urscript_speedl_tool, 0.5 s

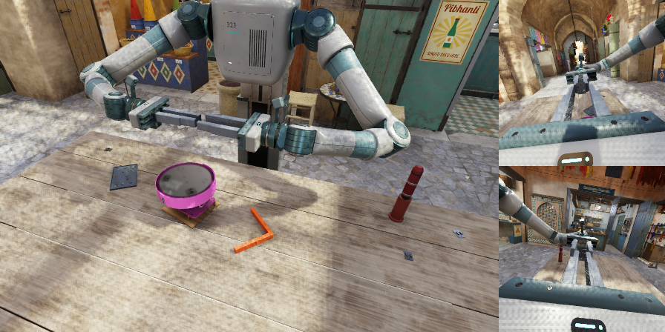R -146 354 695, 95 0 -32, -32 0 -95, 16. L -113 354 685, -94 -1 33, 33 0 94, 36. Base. Camera 698, 1 59 81, 100 -2 0

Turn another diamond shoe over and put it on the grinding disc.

speedl(in_tool([-0.026, 0.008, -0.031, 0.00, -0.20, 0.04]), a=5) # right
rq_move(254) # right
speedl(in_tool([0.006, 0.013, -0.124, 0.00, -0.18, -0.18]), a=5) # left
rq_move(184) # left
set_base([0.000, 0.000, 0.000])
